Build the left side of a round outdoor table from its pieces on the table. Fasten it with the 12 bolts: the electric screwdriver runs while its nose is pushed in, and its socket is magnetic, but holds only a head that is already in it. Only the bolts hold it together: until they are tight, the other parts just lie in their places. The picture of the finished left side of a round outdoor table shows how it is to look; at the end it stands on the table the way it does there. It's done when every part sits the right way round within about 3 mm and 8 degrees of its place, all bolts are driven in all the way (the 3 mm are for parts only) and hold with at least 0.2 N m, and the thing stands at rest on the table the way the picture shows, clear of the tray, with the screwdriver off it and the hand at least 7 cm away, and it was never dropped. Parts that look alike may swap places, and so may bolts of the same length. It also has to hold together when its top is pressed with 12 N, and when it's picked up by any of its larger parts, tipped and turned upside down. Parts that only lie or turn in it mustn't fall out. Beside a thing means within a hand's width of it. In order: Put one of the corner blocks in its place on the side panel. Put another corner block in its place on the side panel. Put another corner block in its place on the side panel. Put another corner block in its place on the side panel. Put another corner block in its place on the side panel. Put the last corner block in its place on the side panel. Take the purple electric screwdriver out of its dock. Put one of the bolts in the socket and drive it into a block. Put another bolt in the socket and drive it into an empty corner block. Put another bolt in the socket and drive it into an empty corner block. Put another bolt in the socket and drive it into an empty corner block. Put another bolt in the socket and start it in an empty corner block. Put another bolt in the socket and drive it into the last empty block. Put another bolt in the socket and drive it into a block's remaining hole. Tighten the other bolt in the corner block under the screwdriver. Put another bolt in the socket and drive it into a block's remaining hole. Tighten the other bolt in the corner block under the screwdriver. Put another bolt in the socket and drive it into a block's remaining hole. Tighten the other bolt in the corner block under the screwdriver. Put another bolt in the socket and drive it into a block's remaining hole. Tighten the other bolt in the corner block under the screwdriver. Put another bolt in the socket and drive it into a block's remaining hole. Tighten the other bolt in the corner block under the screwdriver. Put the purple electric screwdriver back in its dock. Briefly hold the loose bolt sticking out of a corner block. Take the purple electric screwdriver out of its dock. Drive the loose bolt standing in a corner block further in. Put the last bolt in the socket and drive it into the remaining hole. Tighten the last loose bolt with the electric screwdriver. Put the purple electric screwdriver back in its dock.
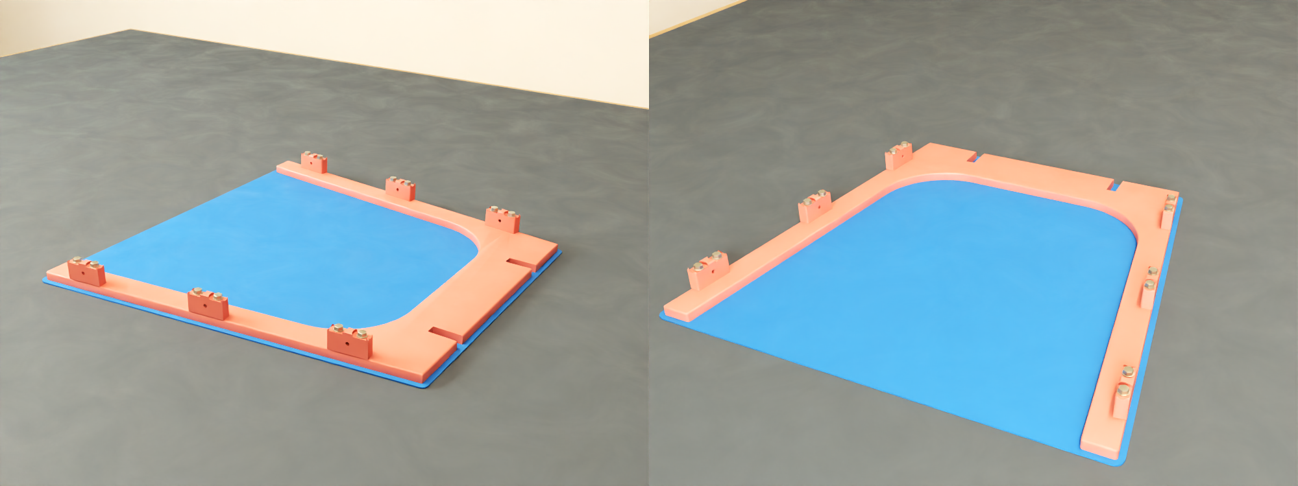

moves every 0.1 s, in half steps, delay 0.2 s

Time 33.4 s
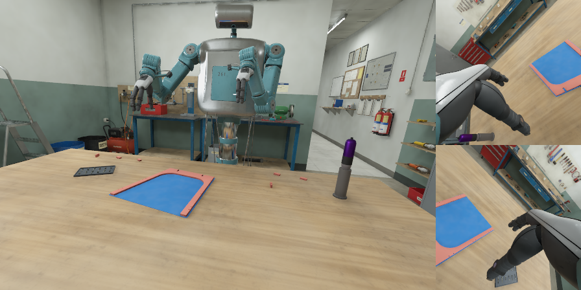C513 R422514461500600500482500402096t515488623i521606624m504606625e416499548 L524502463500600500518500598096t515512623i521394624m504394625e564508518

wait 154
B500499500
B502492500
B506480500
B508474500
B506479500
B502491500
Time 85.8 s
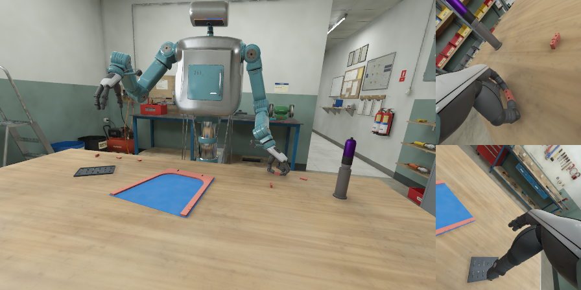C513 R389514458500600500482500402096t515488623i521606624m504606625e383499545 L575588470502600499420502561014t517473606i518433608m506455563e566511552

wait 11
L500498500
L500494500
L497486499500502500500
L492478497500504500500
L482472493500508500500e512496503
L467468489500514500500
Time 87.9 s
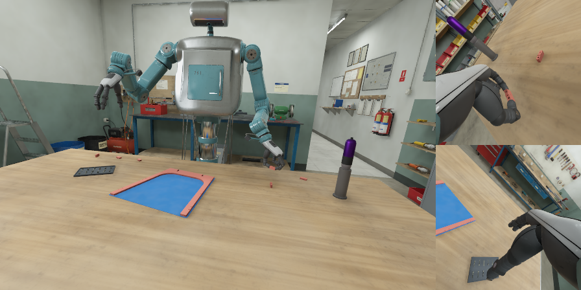C513 R389514458500600500482500402096t515488623i521606624m504606625e383499545 L564579466502600498431502573014t517473606i518433608m506455563e568511552

L417494467501536502500
L417498467500536500500
L417500467500536500500e491502460
L418498468501536502500
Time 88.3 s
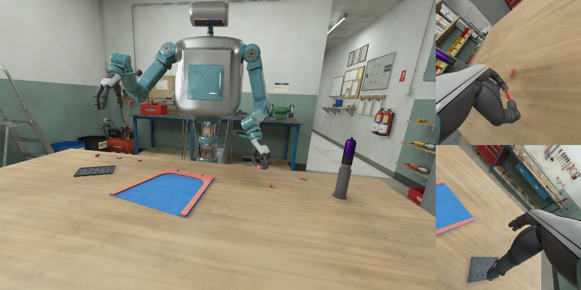C513 R389514458500600500482500402096t515488623i521606624m504606625e383499545 L547577459501600498453502588013t517473606i518433608m506455563e565512546

L418498468501536502500
L416500467501536502500
L417502465501536502500
L417502467500536500500
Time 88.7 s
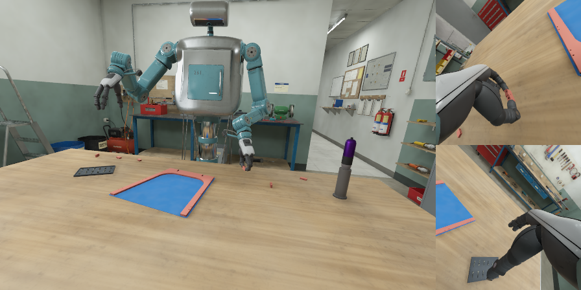C513 R389514458500600500482500402096t515488623i521606624m504606625e383499545 L529577452501600499478501598013t517473606i518433608m506455563e562512537

L417502467500536500500t501494498
L417502467501536502500
L422504467501534502500
L432506471501530502500
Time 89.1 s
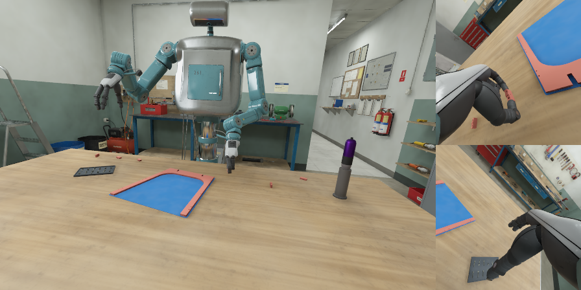C513 R389514458500600500482500402096t515488623i521606624m504606625e383499545 L511578444501600499505501600013t518473606i518433608m506455563e555512525

L448506477501524502500
L467504484498516501500
L481502491498510501500
hold
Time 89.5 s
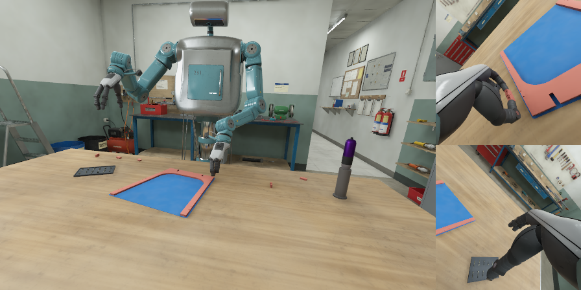C513 R389514458500600500482500402096t515488623i521606624m504606625e383499545 L499579439500600499523501597013t518473606i518433608m506455563e550510517

Lt500494498
hold
hold
hold
